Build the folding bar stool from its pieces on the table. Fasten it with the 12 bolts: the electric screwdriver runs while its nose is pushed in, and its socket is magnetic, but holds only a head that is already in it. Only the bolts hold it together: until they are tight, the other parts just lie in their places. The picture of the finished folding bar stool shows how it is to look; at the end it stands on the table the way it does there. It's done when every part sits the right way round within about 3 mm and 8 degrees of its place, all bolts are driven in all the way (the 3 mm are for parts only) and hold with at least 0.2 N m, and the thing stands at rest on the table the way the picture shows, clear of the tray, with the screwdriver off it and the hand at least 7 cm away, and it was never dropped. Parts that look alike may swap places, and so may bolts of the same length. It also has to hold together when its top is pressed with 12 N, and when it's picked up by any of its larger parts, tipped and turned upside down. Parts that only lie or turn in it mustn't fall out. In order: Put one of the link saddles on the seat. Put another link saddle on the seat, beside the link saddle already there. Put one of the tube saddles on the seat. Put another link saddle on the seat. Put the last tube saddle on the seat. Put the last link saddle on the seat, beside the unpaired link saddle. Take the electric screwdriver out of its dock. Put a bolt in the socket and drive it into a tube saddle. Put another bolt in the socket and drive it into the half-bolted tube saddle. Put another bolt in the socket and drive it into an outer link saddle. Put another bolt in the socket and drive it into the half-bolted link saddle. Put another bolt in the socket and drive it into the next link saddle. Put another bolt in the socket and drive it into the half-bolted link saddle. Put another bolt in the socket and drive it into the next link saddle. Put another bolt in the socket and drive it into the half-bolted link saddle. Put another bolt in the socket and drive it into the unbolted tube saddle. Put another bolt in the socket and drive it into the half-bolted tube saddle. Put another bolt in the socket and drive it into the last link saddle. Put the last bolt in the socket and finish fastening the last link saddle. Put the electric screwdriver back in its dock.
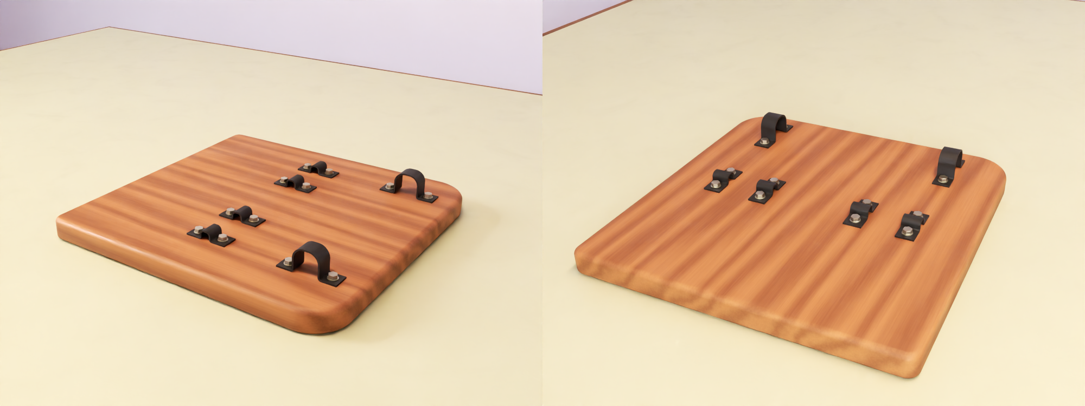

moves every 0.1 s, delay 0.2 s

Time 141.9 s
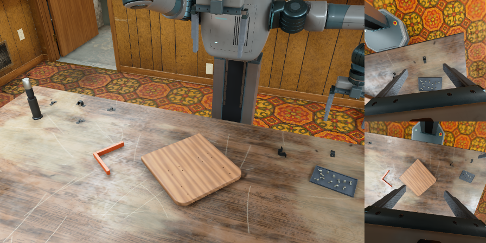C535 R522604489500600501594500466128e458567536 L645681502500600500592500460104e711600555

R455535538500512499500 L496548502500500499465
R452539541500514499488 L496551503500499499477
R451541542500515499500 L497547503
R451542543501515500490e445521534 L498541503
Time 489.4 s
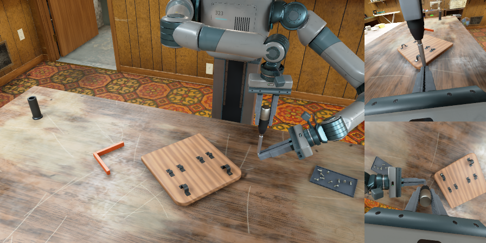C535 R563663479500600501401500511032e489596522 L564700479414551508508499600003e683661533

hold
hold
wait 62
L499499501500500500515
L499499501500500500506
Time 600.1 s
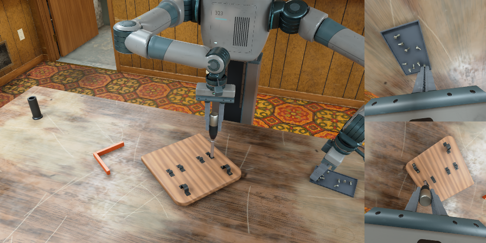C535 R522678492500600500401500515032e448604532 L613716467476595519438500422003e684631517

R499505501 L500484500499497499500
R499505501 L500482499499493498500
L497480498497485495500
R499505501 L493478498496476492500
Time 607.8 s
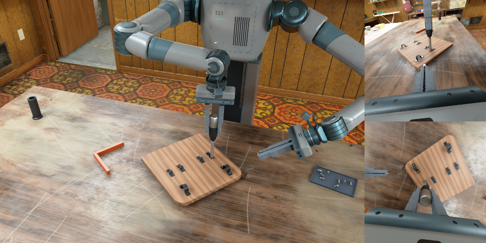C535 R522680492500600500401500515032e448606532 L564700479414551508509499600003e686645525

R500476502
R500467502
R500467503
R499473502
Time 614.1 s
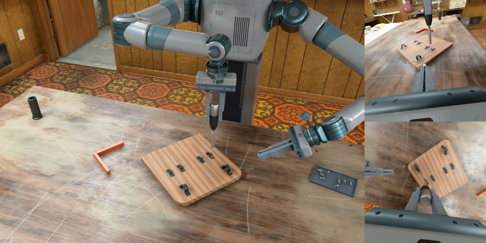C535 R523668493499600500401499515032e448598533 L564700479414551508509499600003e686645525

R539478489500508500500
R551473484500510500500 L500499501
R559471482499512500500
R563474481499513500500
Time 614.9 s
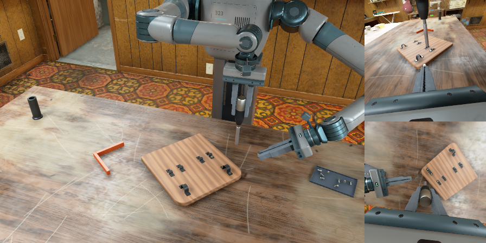C535 R546657484499600501405499531032e471592525 L564700479414551508509499600003e686645525

R529507492
R517508496
hold
R503502500
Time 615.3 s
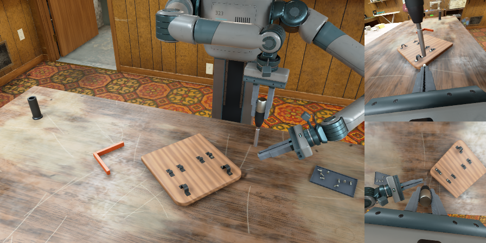C535 R560656480500600501409499542032e487591522 L564700479414551508509499600003e686645525

hold
hold
hold
hold
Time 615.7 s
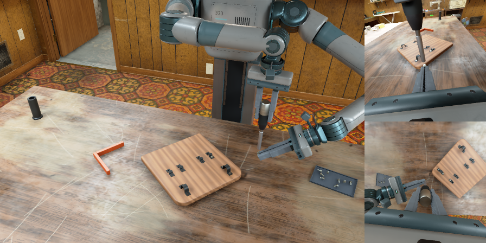C535 R563658479500600500410500543032e489592522 L564700479414551508509499600003e686645525

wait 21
R499499502
R499503502
R500508502
R500510501
R500509501
R499506501
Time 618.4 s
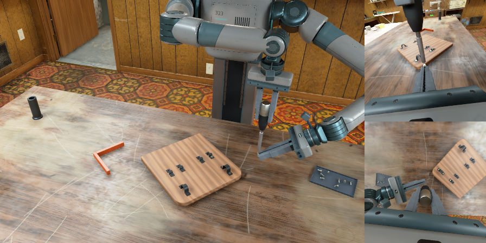C535 R563659479500600500410500543032e489593522 L564700479414551508509499600003e686645525

hold
R499501502
hold
hold
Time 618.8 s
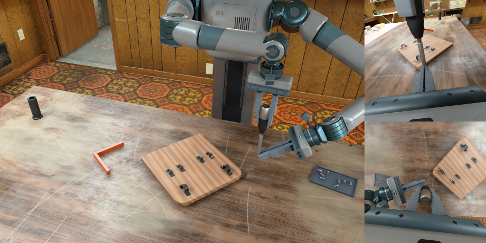C535 R563662479500600500410500543032e489595522 L564700479414551508509499600003e686645525

R500499502
R499500502
hold
R499500502500498500500
R499500501500495500500
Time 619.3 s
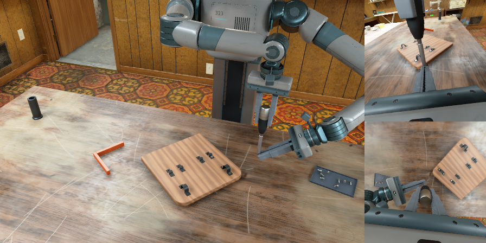C535 R563663479500600500410500543032e489595522 L564700479414551508509499600003e686645525

R499500501500492500500
R499499502500491500500
R499499502500493500500
hold
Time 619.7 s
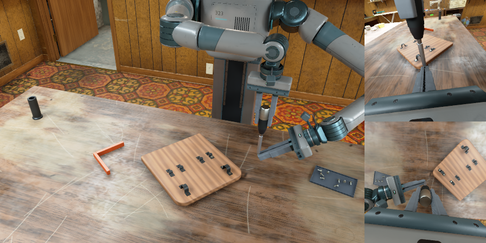C535 R563663479500600500408500538032e489595522 L564700479414551508509499600003e686645525

hold
hold
hold
hold
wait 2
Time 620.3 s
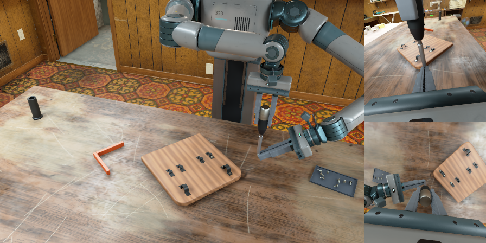C535 R563663479500600500406500534032e489595522 L564700479414551508509499600003e686645525

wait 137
L500499501500499500514
L500499501500499500506
hold
hold
hold
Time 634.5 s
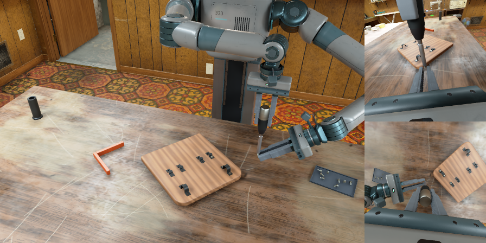C535 R563663479500600500406500534032e489595522 L564700479414551507508499600012e686645525

hold
R499495502
R497486503
R489479506
R471480513
R454487520
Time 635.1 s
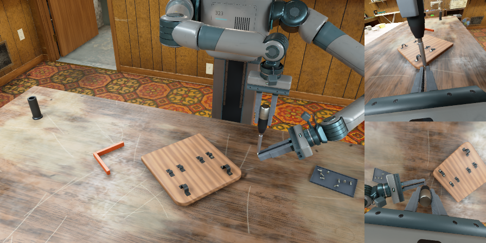C535 R562662479500600500406500534032e489595522 L564700479414551507508499600007e687645526

R441497526 L501498501
R435505529 L504498501
R434509530 L509498501
R435511530 L514498501500502499500
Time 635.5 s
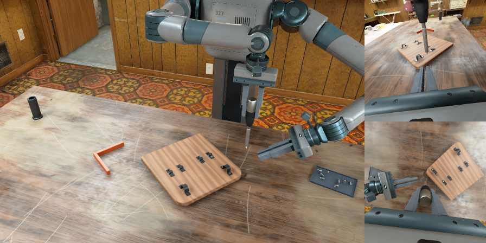C535 R550658484500600499406500534032e477592524 L564700479414551507508499600007e687645526

R438512529 L518498500500506498500
R443514527 L521498499499513495500
R453517522 L523499497498522492500
R464519517 L525500495497531489500
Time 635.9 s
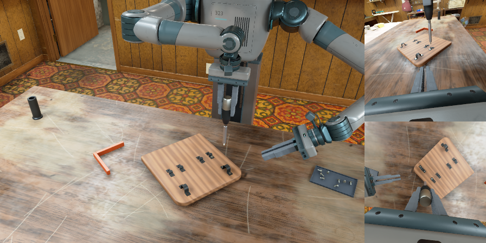C535 R531662493500600500406500534032e456594529 L568700479415552510511499599007e688643527

R477519512 L526501494495537486500
R486515508 L527501493494541485500
R493509504 L527501493492542485500e452495453
L528501493491543486500
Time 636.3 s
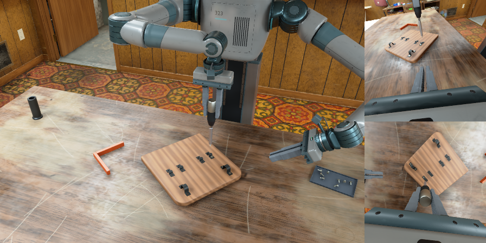C535 R520668498500600500406500534032e444597535 L575700477427561532540500592007e682644520

L528501493489543487500
R499499502 L527501493488544488500
L526501493486544489500
L526501492485544491500
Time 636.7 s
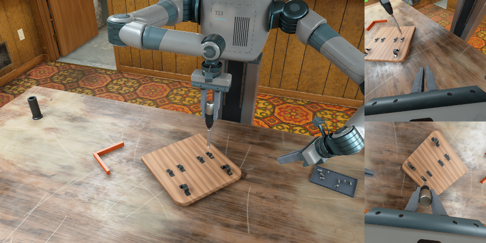C535 R519670498500600500406500534032e443599535 L584701475454573551575500566007e669642508

L525501492484544493500
L525502492484543494500
L524502493484543496500
L524502493483543498500e498488494
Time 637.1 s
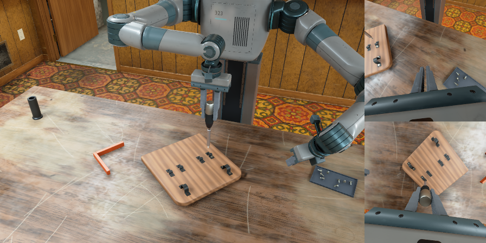C535 R519670498500600500406500534032e443599535 L592702472485584553596501526007e660639500

L523502494483543500500
L523502495484543502500
L523502496484543504500
L522503497485543506500
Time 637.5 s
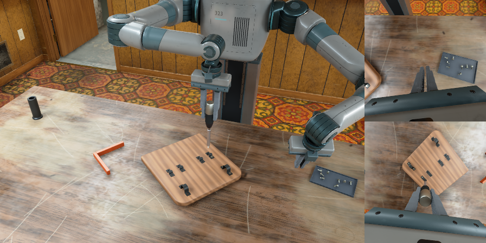C535 R519670498500600500406500534032e443599535 L599703469507592539598500482007e659636498

L522504497486543508500
L521504498487543509500
L521505498488543511500
L520506499489543512500
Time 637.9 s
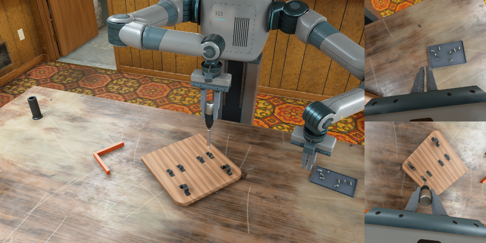C535 R519670498500600500406500534032e443599535 L606704468514597519581500441007e666633502

L518507500491542513500
L515508501492542514500e535488529
L512508501494542515500
L511508502495543516500
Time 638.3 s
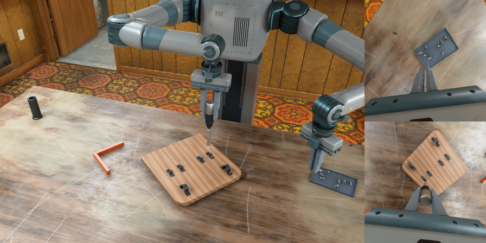C535 R519670498500600500406500534032e442599535 L612707467506600504547500412007e677631510

L509508503497543517500
L509508504499543517500
L507507504501543517500
L506505504502541516500
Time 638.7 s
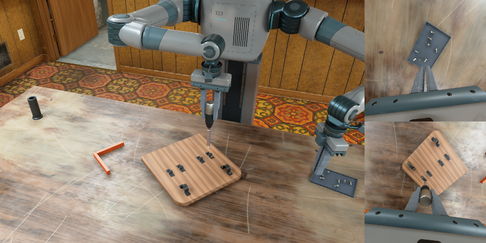C535 R519670498500600500406500534032e442599535 L615710468490600501504501400007e687627518

L505503503502536514500
L505502503502529511500
L504501502502520507500
L502501502
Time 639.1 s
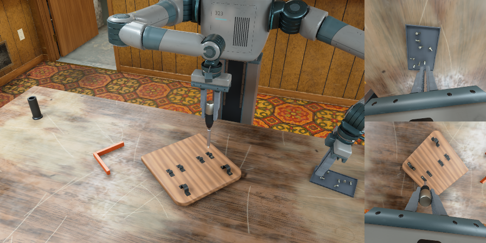C535 R519670498500600500406500534032e442599535 L617712468476597510463501407007e690627522

hold
hold
hold
hold
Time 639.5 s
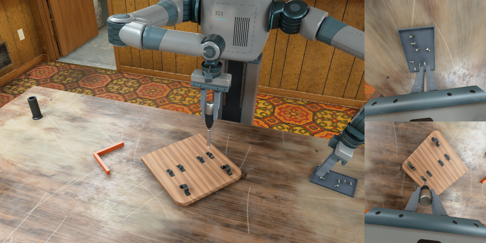C535 R519670498500600500406500534032e442599535 L618712469473595515451500413007e690628522

hold
hold
hold
hold
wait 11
